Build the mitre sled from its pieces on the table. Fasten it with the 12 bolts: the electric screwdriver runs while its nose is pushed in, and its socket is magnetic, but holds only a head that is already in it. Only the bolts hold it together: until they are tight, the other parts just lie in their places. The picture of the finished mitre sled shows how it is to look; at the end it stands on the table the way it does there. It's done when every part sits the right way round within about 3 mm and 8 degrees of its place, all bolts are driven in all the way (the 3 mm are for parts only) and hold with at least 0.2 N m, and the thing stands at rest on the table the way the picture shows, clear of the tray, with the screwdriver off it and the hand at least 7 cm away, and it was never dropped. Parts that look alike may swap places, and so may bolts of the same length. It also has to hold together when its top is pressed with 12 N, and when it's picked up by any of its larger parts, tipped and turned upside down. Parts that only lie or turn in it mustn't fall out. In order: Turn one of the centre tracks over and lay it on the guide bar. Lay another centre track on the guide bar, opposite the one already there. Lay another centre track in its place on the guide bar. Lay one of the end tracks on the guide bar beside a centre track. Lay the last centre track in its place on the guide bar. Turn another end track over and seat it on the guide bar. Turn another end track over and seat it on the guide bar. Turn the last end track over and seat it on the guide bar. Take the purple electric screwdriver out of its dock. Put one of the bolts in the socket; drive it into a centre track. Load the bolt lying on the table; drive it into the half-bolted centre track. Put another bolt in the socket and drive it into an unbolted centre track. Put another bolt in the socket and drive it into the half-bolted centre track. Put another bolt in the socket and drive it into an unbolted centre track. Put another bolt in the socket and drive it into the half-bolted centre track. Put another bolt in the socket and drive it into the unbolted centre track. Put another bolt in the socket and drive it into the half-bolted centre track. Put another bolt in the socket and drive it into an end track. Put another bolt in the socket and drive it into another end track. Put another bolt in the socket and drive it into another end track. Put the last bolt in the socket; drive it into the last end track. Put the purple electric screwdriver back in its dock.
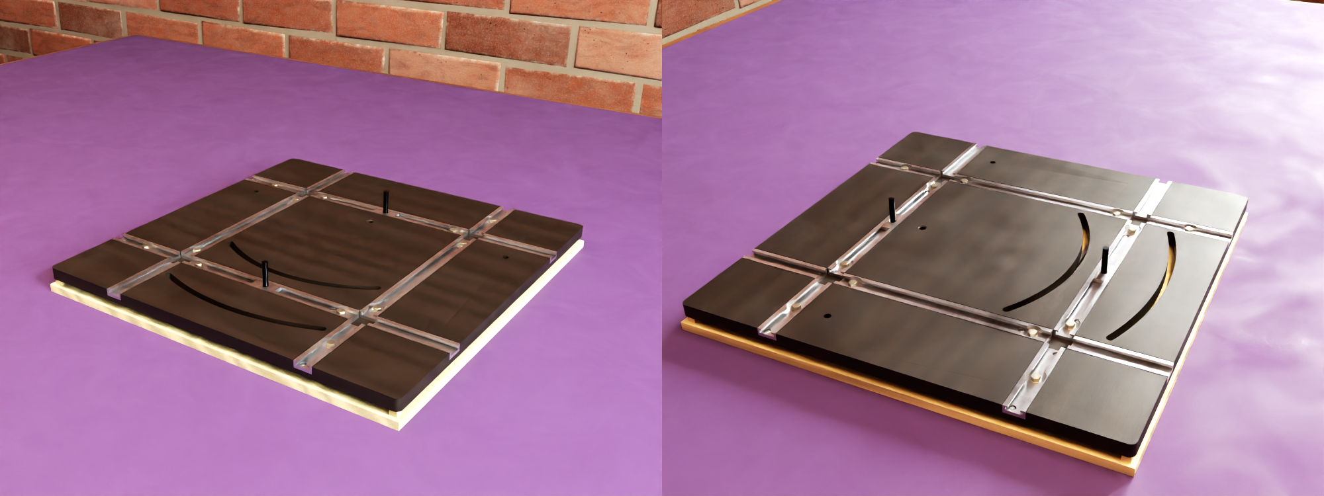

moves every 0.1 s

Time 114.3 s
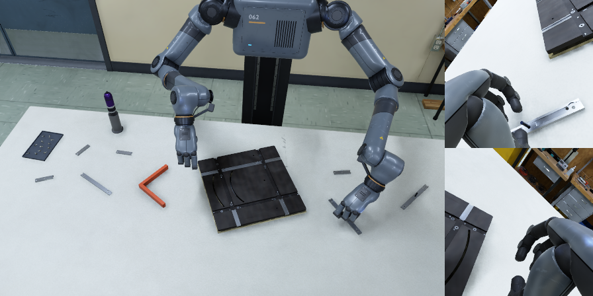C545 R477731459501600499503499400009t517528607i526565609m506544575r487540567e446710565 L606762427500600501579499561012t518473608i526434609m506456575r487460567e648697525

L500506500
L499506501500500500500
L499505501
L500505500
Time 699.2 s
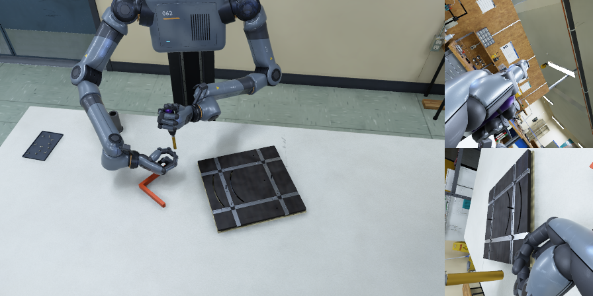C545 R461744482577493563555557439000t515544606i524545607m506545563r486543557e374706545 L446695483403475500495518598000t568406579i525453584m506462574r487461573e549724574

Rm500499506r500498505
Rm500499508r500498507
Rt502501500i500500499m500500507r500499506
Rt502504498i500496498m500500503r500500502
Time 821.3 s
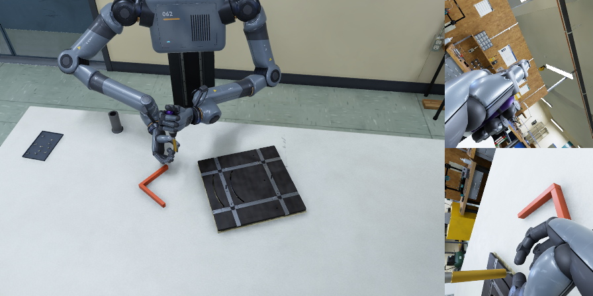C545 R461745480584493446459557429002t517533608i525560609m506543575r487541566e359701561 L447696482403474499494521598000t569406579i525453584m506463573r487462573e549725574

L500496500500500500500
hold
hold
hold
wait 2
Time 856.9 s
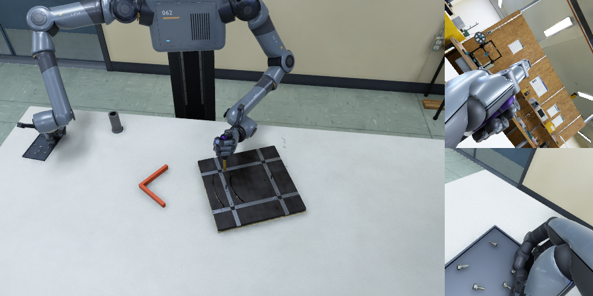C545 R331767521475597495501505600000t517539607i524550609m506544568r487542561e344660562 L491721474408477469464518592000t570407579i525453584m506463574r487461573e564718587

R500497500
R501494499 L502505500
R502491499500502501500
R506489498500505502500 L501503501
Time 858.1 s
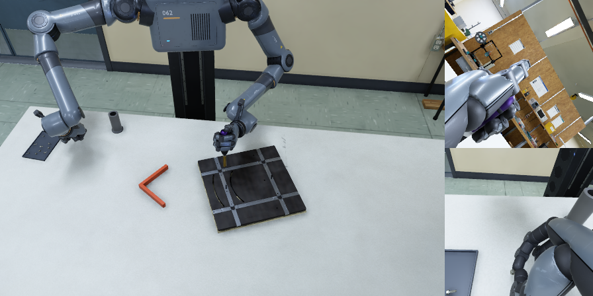C545 R354758514455589513559519578000t517539607i524550609m506544568r487542561e346662557 L490715474408476468464516592000t570406579i525453584m506463573r487462573e564719590

R529497488501527509500 L494484501
R529497487502527510500 L492483501500502500500
R530497488503527509500 L491483502500503500500
R530497489503527509500 L488483502500503500500
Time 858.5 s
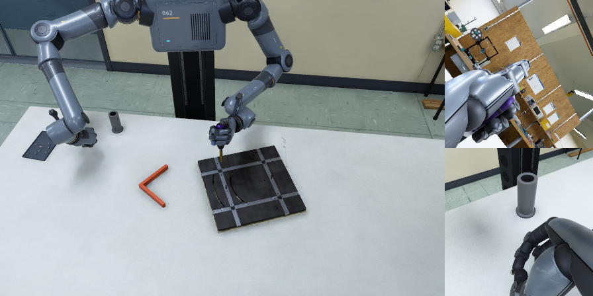C545 R367756509453581535583527549000t517539607i524550609m506544568r487542561e349667550 L486708474407476472468516593000t570406579i525453584m506463573r487462573e563719590

R530498489504526509500e509508485 L486484502499503500500
R530498487505526508500 L484486503499504500500
R529498487506527507500 L482487503500505499500
R529498488507527506500 L480488503499505499500
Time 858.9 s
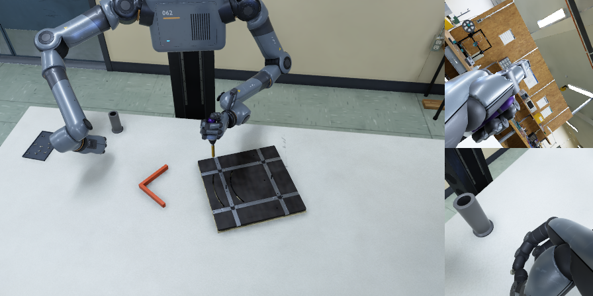C545 R381755504463571560592535516000t517539607i524550609m506544568r487542561e353671544 L479701476405476478474517595000t570406579i525453584m506463573r487462573e561720587

R529497489508527505500 L479488503499505500500
R529498489509527505500 L478488503499506500500
R529498488509526505500 L478488503499506500500
R532497486510525504500 L478489504500506500500
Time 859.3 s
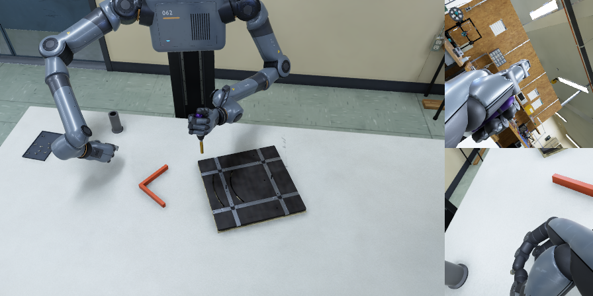C545 R394753499487559579589542484000t517539607i524550609m506544568r487542561e358676539 L469697477404475487482518597000t570406579i525453584m506463573r487462573e560721582

R535497486512524503500e512507488 L477490504500505500500
R538497485513523501500 L478491504499505500500
R540496484514523500500 L479493505499505499500
R543495484515523499500 L480494504499504499500
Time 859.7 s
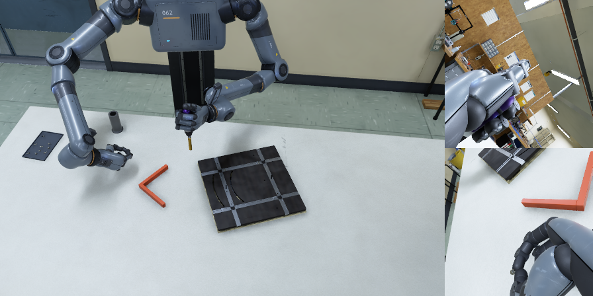C545 R413751492516541590579549464000t517539607i524550609m506544568r487542561e364680534 L459693479403475494489519598000t570406579i525453584m506463573r487462573e557721577

R543496484515522498500 L479495504499503500500
R543496484514522497500 L481498503500503500500
R543497486514522496500e508509497 L484501503
R543497488514523494500 L486502503500502499500
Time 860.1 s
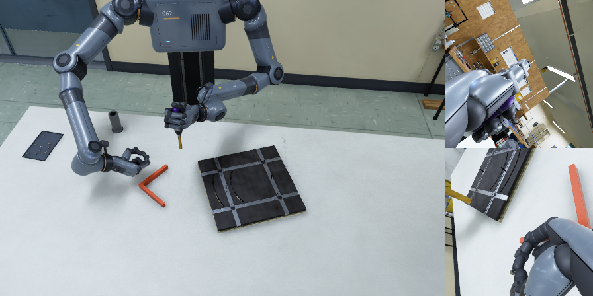C545 R433749485548519586568555451000t517539607i524550609m506544568r487542561e370685531 L451693481403474498493519598000t570406579i525453584m506463573r487462573e552723574

R543495489513522493500 L488502503
R541495490511521493500 L490502503
R540496492509519492500 L493503502
R534498496507516493500e501509507 L495503502
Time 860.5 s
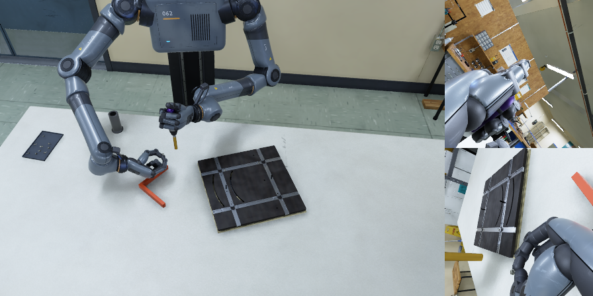C545 R452746480572498570558557442000t517539607i524550609m506544568r487542561e371691533 L447694482403474499494520598000t570406579i525453584m506463573r487462573e549725574

R529498500505511495500 L496503501
R521497503503507497500e499508509 L498503501
R514496506 L499502501
R508497506500502500500
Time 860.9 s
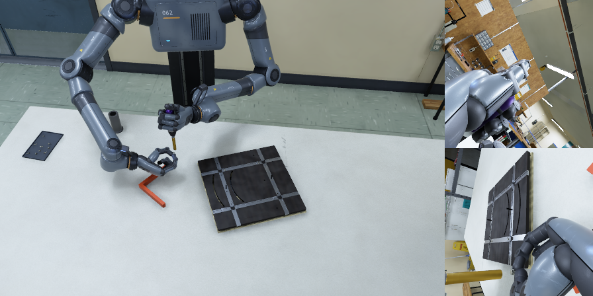C545 R461744481577493563555557439000t517539607i524550609m506544568r487542561e371694535 L446695482403474499494520598000t570406579i525453584m506463573r487462573e548724574

R504499504 L500501501
hold
hold
R500499500
hold
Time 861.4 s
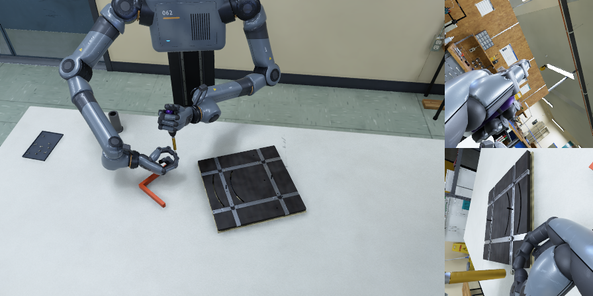C545 R461744481578493562554557438000t517539607i524550609m506544568r487542561e370693536 L446696482403474499494519598000t570406579i525453584m506463573r487462573e548724574

hold
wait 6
Rt501504498
hold
hold
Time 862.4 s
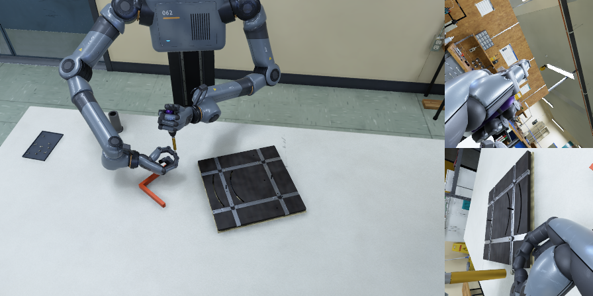C545 R461744481578493562554557438000t517539607i524550609m506544568r487542561e370693536 L446696482403474499494520598000t570406579i525453584m506463573r487462573e548724574

hold
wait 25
L500500500499500500500
L500501500
L500503501
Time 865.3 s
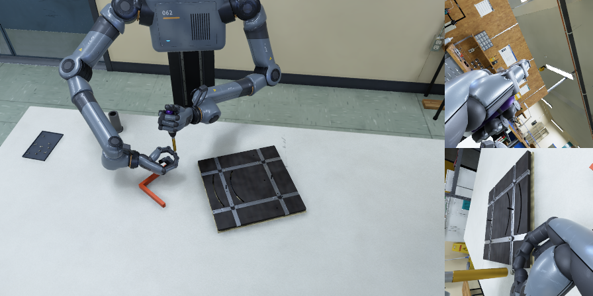C545 R461744481578493562554557438000t517539607i524550609m506544568r487542561e370693536 L446696482403474499493520598000t570406579i525453584m506463573r487462573e549724573

L500503501
L500502501499501500500
hold
hold
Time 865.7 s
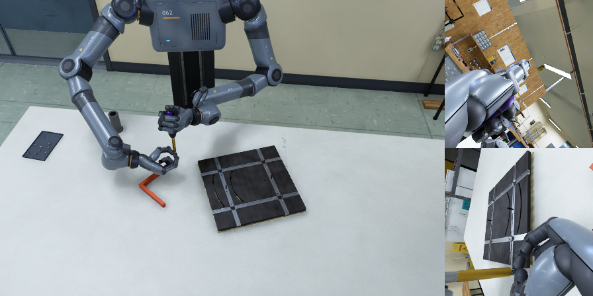C545 R461744481578493562554557438000t517539607i524550609m506544568r487542561e370693536 L446697482404474500494521598000t570406579i525453584m506463573r487462573e550723572

hold
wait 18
L500500500
L499501501
L500501501
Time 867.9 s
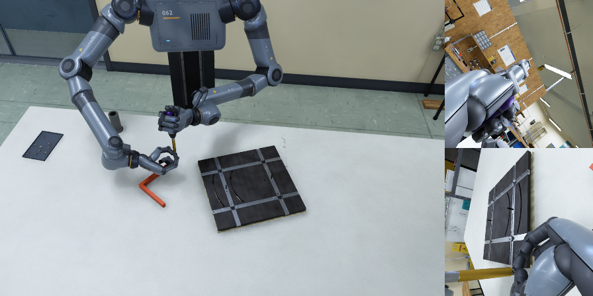C545 R461744481578493562554557438000t517539607i524550609m506544568r487542561e370693536 L446697483404474500494521598000t570406579i525453584m506463573r487462573e550723572

L500501500
hold
L500500501
L500500502
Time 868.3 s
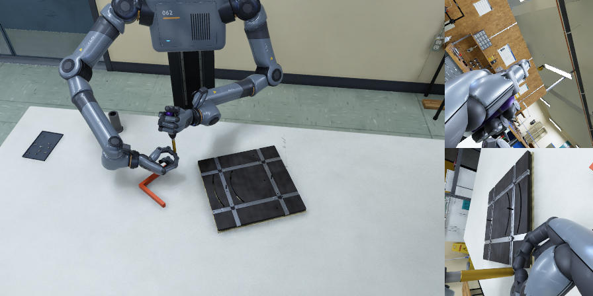C545 R461744481578493562554557438000t517539607i524550609m506544568r487542561e370693536 L446698483404474500494521598000t570406579i525453584m506463573r487462573e550723572

L499500502
L499500500
L499499499
L500499498
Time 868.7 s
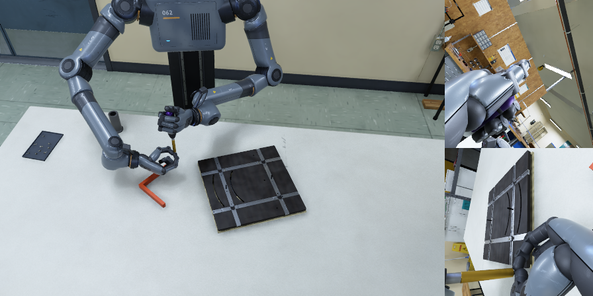C545 R461744481578493562554557438000t516539607i524550609m506544568r487542561e370693536 L446698483403474500494521598000t570406579i525453584m506463573r487462573e550723572

L501500498
L502500500
L502500502
hold
